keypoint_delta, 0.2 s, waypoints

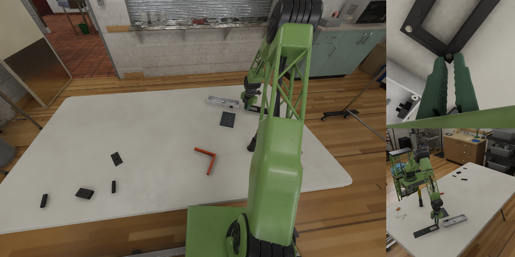R 408 730 857, 13 99 6, 56 -2 -83, 11. Base. Head 2 48. Camera 747, 0 74 67, 100 0 0

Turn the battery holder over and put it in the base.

R499485502500500498500500498 B500500500
